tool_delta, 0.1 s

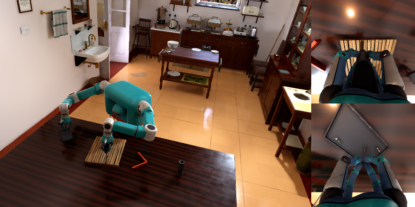R -673 1260 1685, 1 100 -1, -49 1 87, 12, tips 0 -12 123, 13 0 123, 0 13 123, -13 0 123. L -261 1152 1323, -8 99 -6, -76 -10 -64, 22, tips 0 20 122, 19 0 122, 0 -16 121, -15 0 122. Base. Camera 2069, 4 49 87, 100 -8 0

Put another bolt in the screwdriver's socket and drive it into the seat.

R501499500500500500501t500500500i500500500m500499500r501500500 L501499508500499500486t499478487i466498475m495528481r528498481 B500500500
